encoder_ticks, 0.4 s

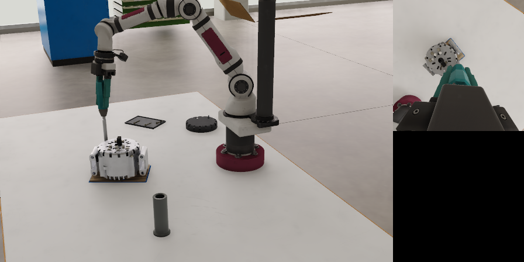R joints 22 27 82 -14 76 -68, 442 -144 999, 15 7 -99, 37 -93 -1, 31. Camera 748 1583 1561, -32 -87 -36, -93 36 -2
2293,2357,2984,1888,2911,1278,31

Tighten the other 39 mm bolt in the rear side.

2291,2359,2990,1889,2902,1282,0
